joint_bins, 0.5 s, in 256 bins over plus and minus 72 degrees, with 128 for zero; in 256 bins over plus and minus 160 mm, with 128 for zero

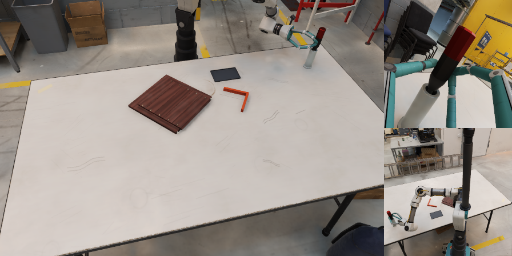R joints 98 -5 -133 85 -164 98 42, 751 -3 924, 97 -26 2, -26 -97 2, 21, tips 0 -27 199, 3 12 195, -4 11 195. Torso joints 312. Base. Camera 604 -1507 1783, -23 62 -76, 94 35 1

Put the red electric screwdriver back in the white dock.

128 127 126 127 129 128 130 10 128 128 128 128 128 128 128 128 128 127 128 128 128
